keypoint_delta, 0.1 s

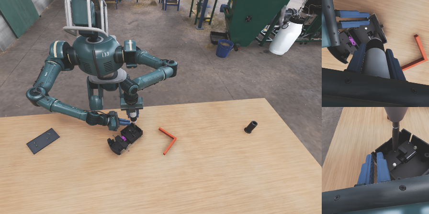R -154 793 548, 81 52 26, 31 0 -95, 8. L -110 678 520, 0 100 0, 99 0 14, 37. Base. Camera 863, 5 75 65, 100 -6 0

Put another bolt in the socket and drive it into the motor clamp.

R500502500497501505500502497 L500502500464500494537500505
